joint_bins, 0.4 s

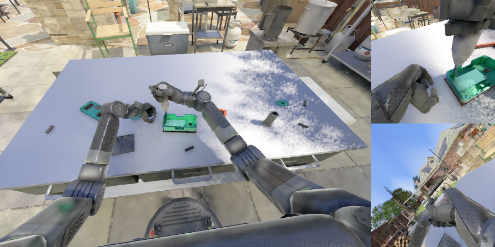R joints 40 6 -28 68 118 -57 -2, 518 80 222, -47 88 10, 87 44 20, 0, tips 37 65 102, 19 34 74, 5 32 73, -8 28 70, -21 28 68. L joints 33 12 -15 82 45 -69 8, 562 91 24, -14 -47 -87, -96 26 1, 1, tips 18 -35 107, 18 -58 108, 6 -43 74, -10 -40 66, -21 -39 59. Torso joints 269. Base. Head -7 50. Camera 99 -9 590, 59 -8 -80, -12 -99 1

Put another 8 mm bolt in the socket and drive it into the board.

127 128 128 129 128 129 128 0 128 128 128 128 128 128 129 128 127 128 128 128 128 128 128 128 128 128 128 128 128 128 2 128 128 128 128 128 128 128 128 128 128 128 128 128 128 128 128 128 128 128 128 128
